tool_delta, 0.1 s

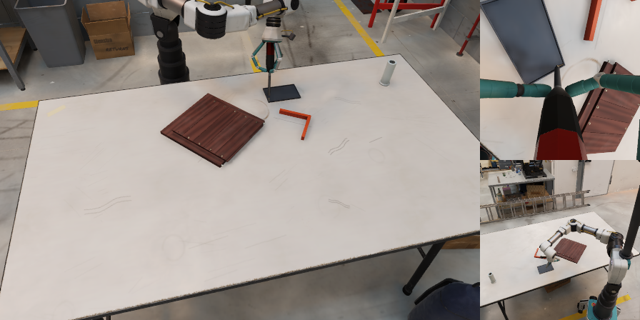R 130 934 1274, -5 88 -47, -60 -40 -69, 18, tips 0 -18 167, 13 6 167, -13 5 167. Base. Camera 1783, 1 76 66, 100 -1 0

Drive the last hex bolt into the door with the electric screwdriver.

R486484500483516526485t500516490i490488491m506491495 B500500500
